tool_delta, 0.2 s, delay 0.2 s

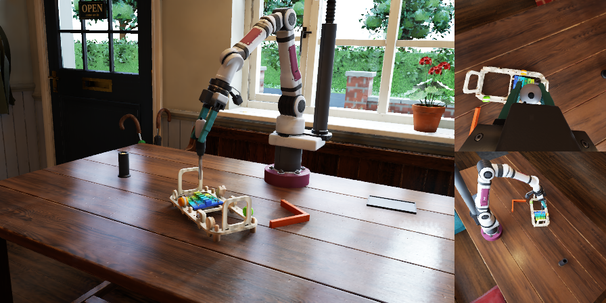R -77 246 1141, -37 90 -22, -53 -1 85, 35. Camera 471, 1 24 97, 100 -3 0

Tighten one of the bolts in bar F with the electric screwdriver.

R464483529503499496466
